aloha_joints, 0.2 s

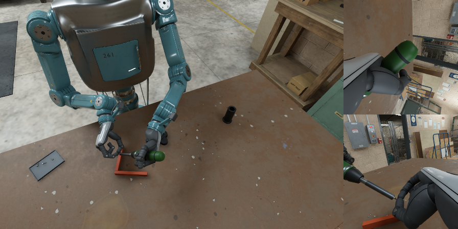R joints 14 13 -36 116 -42 -68 114, 543 -138 93, 75 33 -57, 51 -84 19, 0, tips 18 40 106, 19 53 108, 7 45 63. L joints 51 4 -45 75 52 -20 127, 651 -103 224, 31 -86 41, -66 12 74, 0, tips 35 -63 103, 20 -37 68, 5 -37 67. Torso joints 255. Base. Camera 893 -102 744, -54 28 -79, 43 90 3
[0.889, 0.076, -0.780, 1.302, 0.908, -0.356, 2.219, 0.00, 0.035, -0.063, 0.103, 0.020, -0.037, 0.068, 0.005, -0.037, 0.067, 0.252, 0.233, -0.622, 2.022, -0.732, -1.193, 1.995, 0.00, 0.018, 0.040, 0.106, 0.019, 0.053, 0.108, 0.007, 0.045, 0.063, 0.255, 0.000, 0.000, 0.000]

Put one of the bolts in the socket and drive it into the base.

[0.889, 0.074, -0.776, 1.305, 0.899, -0.364, 2.224, 0.00, 0.034, -0.065, 0.102, 0.021, -0.046, 0.058, 0.005, -0.046, 0.056, 0.252, 0.233, -0.622, 2.023, -0.732, -1.194, 1.995, 0.00, 0.018, 0.036, 0.106, 0.019, 0.057, 0.108, 0.007, 0.045, 0.063, 0.255, 0.000, 0.000, 0.000]
